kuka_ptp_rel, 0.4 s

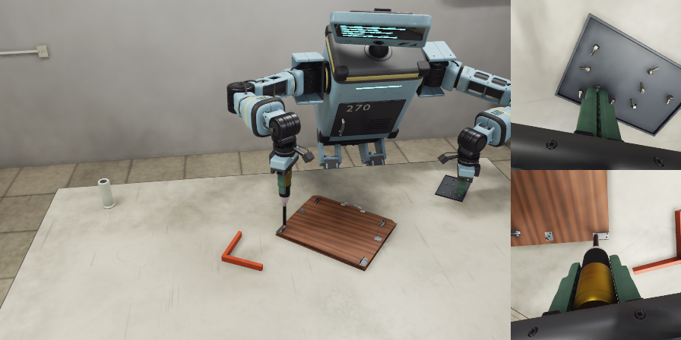R joints 127 57 -92 83 94 -94 -33, 567 -403 180, 0 0 -100, 86 -51 0, 35. L joints 107 56 -96 119 -105 79 -49, 430 253 15, 0 0 -100, -92 40 0, 2. Torso joints 367. Base. Camera 1791 -573 995, -85 6 -52, 8 100 -3

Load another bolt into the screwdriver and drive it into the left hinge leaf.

R: PTP_REL {A1 -0.54, A2 0.24, A3 -0.05, A4 0.54, A5 -0.23, A6 0.55, A7 0.29}
R: GRIP(24.8)
L: GRIP(0.5)
